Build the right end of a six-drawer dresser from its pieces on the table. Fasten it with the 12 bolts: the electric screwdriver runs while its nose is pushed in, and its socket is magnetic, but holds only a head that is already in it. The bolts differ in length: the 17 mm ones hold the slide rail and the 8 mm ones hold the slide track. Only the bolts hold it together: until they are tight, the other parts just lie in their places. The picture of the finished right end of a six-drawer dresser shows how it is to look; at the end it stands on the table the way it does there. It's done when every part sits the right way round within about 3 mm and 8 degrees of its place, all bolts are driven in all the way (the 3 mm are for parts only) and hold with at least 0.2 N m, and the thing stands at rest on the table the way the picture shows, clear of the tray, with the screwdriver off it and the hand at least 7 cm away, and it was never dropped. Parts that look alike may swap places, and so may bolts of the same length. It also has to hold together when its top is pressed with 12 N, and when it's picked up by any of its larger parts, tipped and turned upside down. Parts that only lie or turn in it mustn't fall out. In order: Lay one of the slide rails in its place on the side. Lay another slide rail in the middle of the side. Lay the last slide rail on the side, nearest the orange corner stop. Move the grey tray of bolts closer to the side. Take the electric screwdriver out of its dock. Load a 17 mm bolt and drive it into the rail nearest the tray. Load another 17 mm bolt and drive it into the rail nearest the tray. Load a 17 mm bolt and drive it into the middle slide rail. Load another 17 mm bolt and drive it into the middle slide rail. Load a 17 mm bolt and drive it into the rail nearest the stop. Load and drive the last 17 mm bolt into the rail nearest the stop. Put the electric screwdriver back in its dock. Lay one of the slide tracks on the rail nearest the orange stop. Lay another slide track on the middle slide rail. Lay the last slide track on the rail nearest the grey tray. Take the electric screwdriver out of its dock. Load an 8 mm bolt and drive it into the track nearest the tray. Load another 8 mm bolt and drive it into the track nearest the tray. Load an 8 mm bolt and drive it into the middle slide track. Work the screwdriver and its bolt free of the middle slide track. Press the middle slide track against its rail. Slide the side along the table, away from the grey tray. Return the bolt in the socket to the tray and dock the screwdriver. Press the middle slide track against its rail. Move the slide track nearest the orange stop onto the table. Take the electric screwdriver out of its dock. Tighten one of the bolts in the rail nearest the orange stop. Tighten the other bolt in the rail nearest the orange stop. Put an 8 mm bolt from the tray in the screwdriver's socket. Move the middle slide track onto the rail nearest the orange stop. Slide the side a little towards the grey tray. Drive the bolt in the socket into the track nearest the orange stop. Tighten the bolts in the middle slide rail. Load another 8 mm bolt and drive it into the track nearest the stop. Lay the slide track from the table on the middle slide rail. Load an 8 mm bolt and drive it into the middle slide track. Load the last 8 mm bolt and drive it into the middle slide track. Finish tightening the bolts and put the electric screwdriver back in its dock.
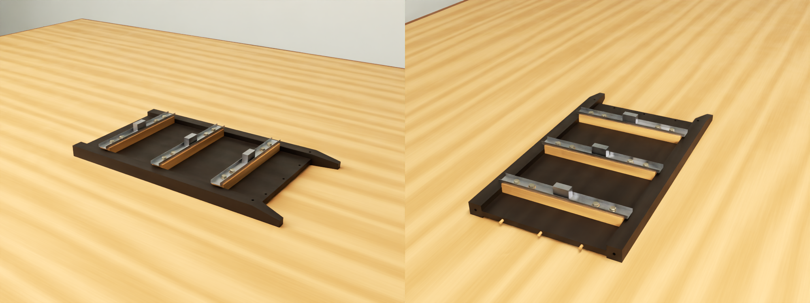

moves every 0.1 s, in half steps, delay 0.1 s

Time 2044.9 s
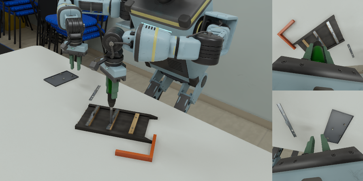C530 R434656564500600500402500519022e411595637 L484637476499600500448500585031e561584473

hold
hold
hold
hold
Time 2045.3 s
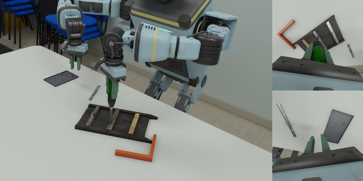C530 R434656564500600500402500519022e411595637 L484637476499600500448500585031e561584473

hold
hold
hold
hold
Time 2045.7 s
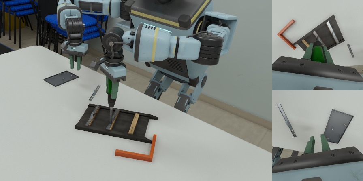C530 R434656564500600500402500519022e411595637 L484637476499600500448500585031e561584473

hold
hold
hold
hold
